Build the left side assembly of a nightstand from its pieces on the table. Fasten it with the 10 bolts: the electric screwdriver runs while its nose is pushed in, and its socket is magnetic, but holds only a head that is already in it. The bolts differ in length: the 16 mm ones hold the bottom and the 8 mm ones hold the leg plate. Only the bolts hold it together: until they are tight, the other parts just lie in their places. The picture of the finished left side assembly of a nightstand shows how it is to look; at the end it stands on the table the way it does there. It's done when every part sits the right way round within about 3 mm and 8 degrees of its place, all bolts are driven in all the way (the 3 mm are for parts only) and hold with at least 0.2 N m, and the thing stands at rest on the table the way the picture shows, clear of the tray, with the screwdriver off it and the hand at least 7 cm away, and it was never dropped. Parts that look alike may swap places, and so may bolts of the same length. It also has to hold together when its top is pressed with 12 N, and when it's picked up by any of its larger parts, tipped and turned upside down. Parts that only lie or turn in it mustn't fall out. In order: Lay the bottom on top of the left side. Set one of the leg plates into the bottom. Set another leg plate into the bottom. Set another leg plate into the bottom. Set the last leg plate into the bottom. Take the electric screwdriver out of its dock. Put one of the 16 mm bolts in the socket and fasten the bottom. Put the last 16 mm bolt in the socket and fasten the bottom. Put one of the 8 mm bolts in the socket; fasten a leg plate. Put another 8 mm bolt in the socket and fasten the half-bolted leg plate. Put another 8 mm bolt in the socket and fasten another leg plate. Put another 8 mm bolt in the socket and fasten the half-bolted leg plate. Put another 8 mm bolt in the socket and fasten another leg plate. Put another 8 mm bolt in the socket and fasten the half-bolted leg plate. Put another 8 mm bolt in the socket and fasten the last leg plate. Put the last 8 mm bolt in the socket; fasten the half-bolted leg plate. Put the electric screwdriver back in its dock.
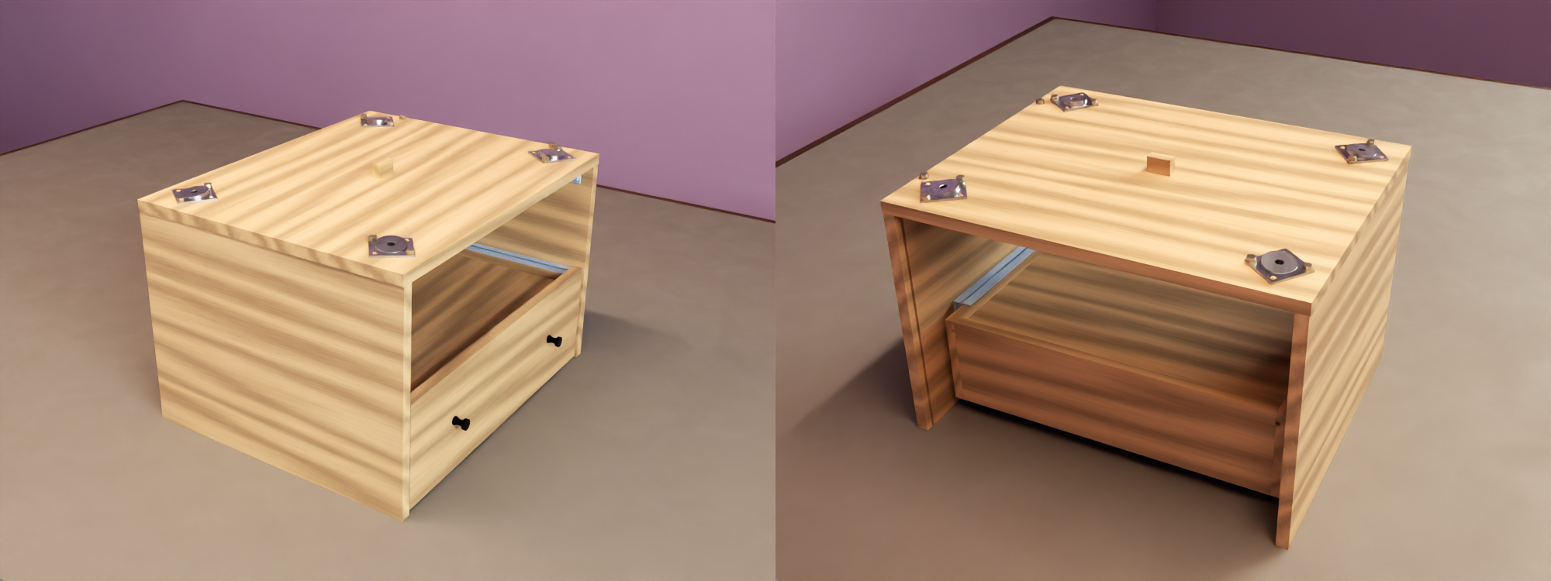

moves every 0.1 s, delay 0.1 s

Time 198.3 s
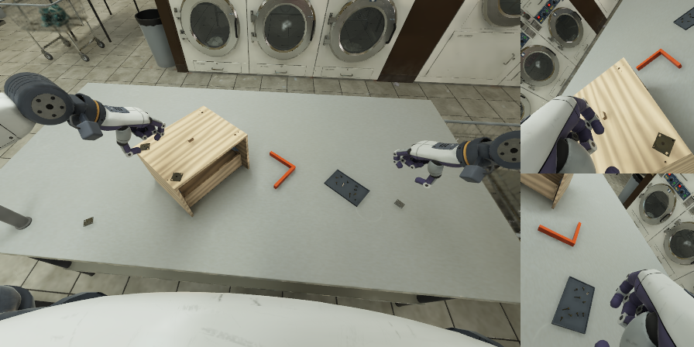C553 R605619336499600500446500584026t516518606i516575607m506543574r490541566l479539559e641572239 L429600347500600501436500423026t516481607i516425607m506457574r490460566l479461559e365555263

R526545507500496500500
R526544508500497499500
R526545507500497499500
R525544507501496500500
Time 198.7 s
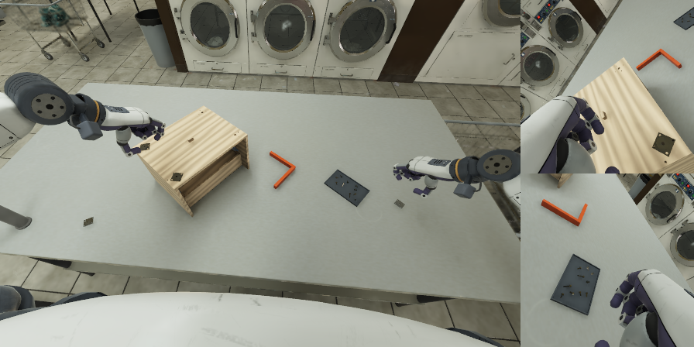C553 R616638340499600500441499581026t516518606i516575607m506543574r490541566l479539559e637581240 L429600347500600501436500423026t516481607i516425607m506457574r490460566l479461559e365555263

R525544506501496500500
R526544506501497499500
R524542507500497499500
R521541506500497499500
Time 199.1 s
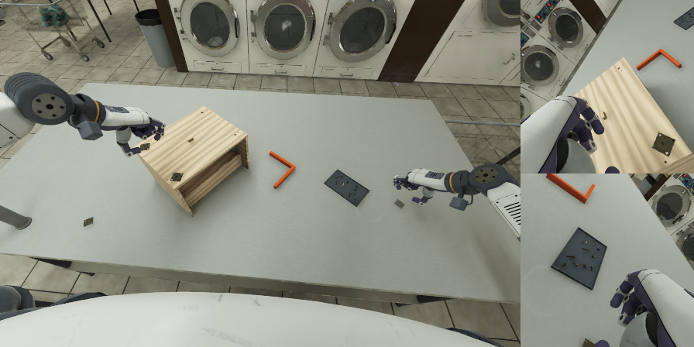C553 R627656342499600501437499578026t516518606i516575607m506543574r490541566l479539559e631591246 L429600347500600501436500423026t516481607i516425607m506457574r490460566l479461559e365555263

R516536505
R510530502500499499500
R505523501
R501517500
